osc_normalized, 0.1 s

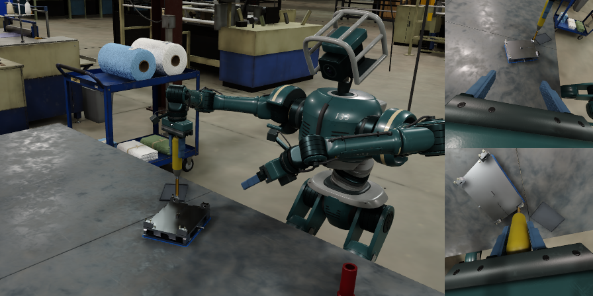R 433 -384 231, 0 0 -100, 1 -100 0, 34. L 513 48 295, 1 -78 -63, -100 -2 0, 90. Base. Camera 1440 791 816, -68 -65 -34, -70 72 3

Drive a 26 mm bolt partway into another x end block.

[0.000, 0.000, 0.000, 0.000, 0.000, 0.000, 1.00, 0.000, 0.000, 0.000, 0.000, 0.000, 0.000, -0.64, 0.000, 0.000, 0.000]
